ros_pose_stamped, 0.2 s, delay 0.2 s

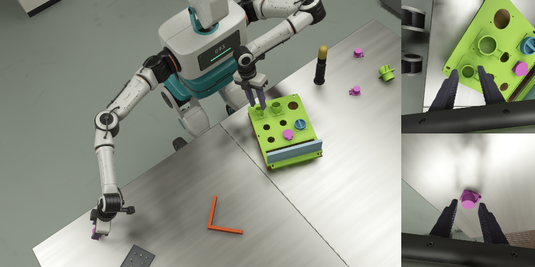R 357 -782 43, -27 -42 -87, 82 -57 2, 44. L 344 23 89, 26 3 -96, 91 33 26, 41. Base. Camera 1211 -631 1663, -49 21 -85, 58 80 -14
right_pose: {position: {x: 0.3573, y: -0.7816, z: 0.0434}, orientation: {x: 0.856, y: 0.448, z: -0.226, w: 0.128}}
right_gripper: {position: 0.0441}
left_pose: {position: {x: 0.3442, y: 0.0231, z: 0.0888}, orientation: {x: 0.573, y: 0.809, z: 0.088, w: 0.100}}
left_gripper: {position: 0.0413}
base: {forward: 0.0000, left: 0.0000, turn_left: 0.000}

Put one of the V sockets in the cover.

right_pose: {position: {x: 0.3540, y: -0.7884, z: 0.0326}, orientation: {x: 0.856, y: 0.448, z: -0.225, w: 0.129}}
left_pose: {position: {x: 0.3401, y: 0.0218, z: 0.1090}, orientation: {x: 0.573, y: 0.809, z: 0.088, w: 0.100}}
base: {forward: -0.0001, left: 0.0000, turn_left: 0.000}
